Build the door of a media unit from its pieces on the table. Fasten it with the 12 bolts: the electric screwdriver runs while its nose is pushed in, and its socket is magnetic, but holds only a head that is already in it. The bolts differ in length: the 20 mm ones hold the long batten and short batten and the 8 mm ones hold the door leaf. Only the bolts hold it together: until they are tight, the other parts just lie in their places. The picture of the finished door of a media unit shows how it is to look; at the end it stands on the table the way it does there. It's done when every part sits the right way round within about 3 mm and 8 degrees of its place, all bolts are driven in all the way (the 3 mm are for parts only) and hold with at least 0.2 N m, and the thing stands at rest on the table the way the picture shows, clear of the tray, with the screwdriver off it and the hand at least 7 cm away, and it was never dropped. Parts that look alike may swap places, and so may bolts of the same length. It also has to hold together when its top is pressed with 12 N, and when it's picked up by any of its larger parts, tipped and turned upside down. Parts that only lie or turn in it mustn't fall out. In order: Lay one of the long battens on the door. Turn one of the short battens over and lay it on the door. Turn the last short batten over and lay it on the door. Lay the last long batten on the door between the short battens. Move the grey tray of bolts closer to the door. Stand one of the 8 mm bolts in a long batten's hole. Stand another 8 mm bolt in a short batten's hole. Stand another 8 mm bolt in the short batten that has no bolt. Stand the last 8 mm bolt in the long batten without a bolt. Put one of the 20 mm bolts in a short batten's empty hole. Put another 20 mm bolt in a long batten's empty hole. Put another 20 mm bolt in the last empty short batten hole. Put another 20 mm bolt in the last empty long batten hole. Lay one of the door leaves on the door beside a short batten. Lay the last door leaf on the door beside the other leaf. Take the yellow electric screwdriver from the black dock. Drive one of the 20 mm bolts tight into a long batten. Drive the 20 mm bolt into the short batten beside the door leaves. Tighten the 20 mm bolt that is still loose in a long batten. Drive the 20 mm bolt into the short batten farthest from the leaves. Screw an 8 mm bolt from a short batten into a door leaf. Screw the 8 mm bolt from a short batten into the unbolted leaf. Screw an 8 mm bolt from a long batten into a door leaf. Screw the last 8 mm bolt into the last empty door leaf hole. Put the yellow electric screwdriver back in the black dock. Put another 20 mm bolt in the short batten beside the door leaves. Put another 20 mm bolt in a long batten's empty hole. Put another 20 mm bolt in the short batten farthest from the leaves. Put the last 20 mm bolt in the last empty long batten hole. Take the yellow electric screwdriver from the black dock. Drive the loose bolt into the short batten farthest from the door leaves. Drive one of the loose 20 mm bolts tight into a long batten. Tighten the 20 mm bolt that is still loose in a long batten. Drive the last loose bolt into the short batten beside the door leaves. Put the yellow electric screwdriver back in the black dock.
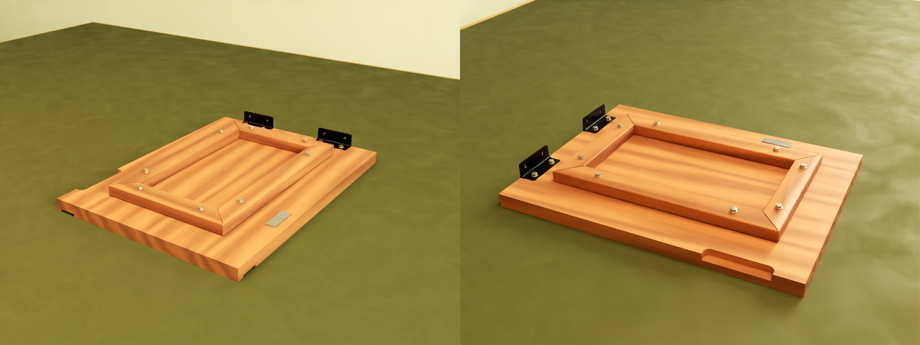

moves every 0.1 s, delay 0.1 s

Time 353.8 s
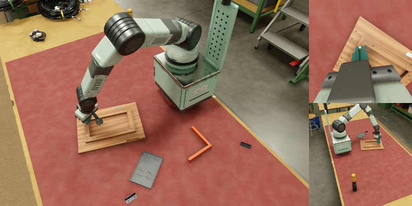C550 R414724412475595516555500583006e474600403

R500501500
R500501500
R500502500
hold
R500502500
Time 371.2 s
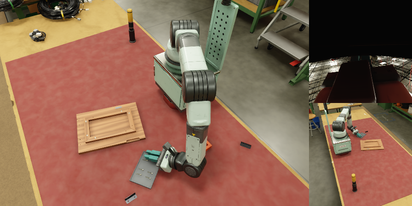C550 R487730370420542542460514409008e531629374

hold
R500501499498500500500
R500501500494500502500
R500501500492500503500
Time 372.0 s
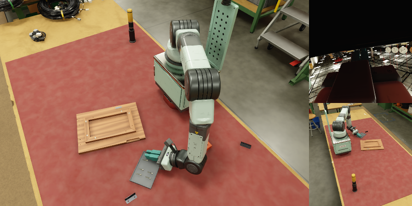C550 R487730370418543537459501409008e533627374

R500502500
R500501499499499500492
hold
hold
hold
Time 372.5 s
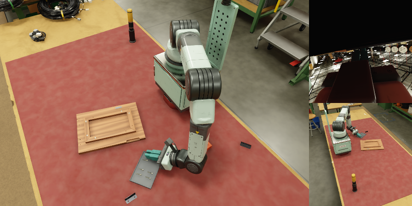C550 R487730370418543536460500408006e534627375

hold
R500501499
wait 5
Re514500501
hold
hold
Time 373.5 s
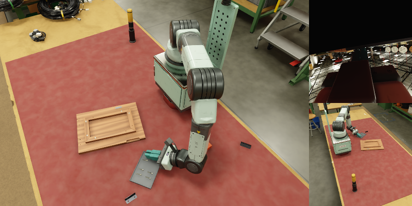C550 R487730370417543536460500408006e535627375

hold
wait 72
R500501501500500499515
R500501501500500499507
hold
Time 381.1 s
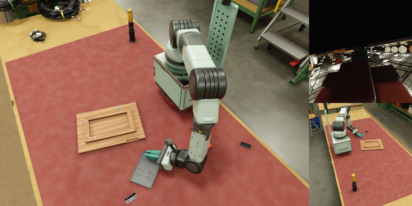C550 R487730370418544536460500408006e537627375

hold
R501501501
R504497500500501500500
R508490498
R519488492500501500500
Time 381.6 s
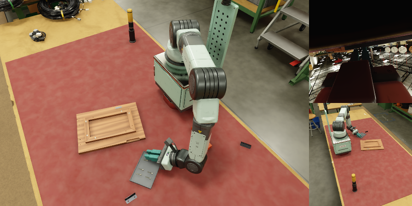C550 R488729370418544536460500408013e538625375

R531492485500502500500
R533497484
R526498486501502500500
R514499492
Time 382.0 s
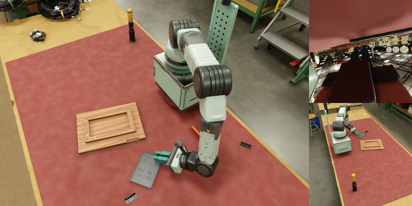C550 R500726364418544538458500409013e542626376

hold
hold
hold
hold
hold
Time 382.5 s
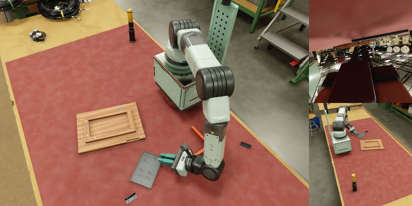C550 R502726363419544539457500410013e543627376

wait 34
R499500500
R490500503502499499500
R479501508505498497500
R472501512507497497500
R472500513507496497500
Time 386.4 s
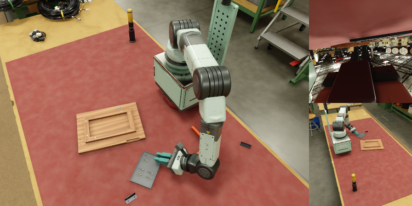C550 R495726366419544539459507409013e538626375

R478502511506497498500
R484504508504498498500
R491507505502499499500
R494508503
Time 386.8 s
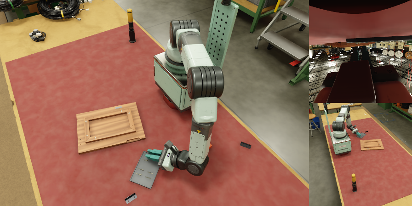C550 R487728369419543539463514408013e535626375

hold
hold
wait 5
R501501500
hold
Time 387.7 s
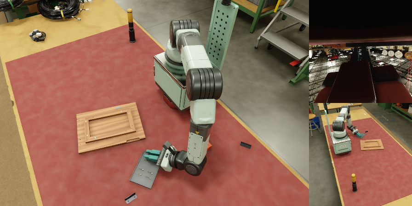C550 R487729369419543539463514408013e534627375

R501502500
hold
R500501500
R500501500
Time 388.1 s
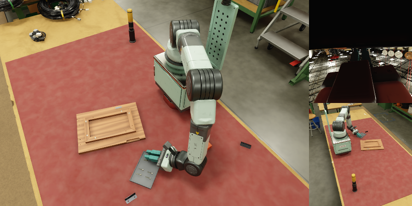C550 R487730369419543539463514408013e535628375

hold
R500501500500500500496
R500501499
R500501499
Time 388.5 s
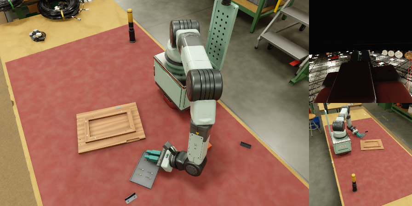C550 R487730369419543539463514408013e535628374

R500501499
R500501500499500501500
R500501501496500502500
R500501501492500502500
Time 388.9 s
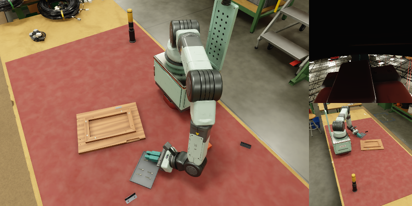C550 R487730369419543539463513408008e535629374

R500501501491500503500
R500501501492500503500
hold
hold
